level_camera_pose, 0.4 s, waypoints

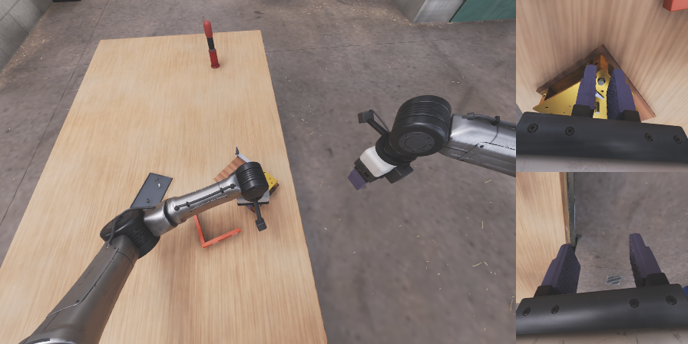R 261 427 217, 0 100 0, 90 0 43, 60. L -16 643 228, 0 100 0, -100 0 -6, 16. Base. Head 2 62. Camera 703, 0 88 47, 100 0 0
R565607304500600500590500543060 L496661307500600500400500494016 B500500500 E500500

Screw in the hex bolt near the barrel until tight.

L496661307500600500404500529010 E499500
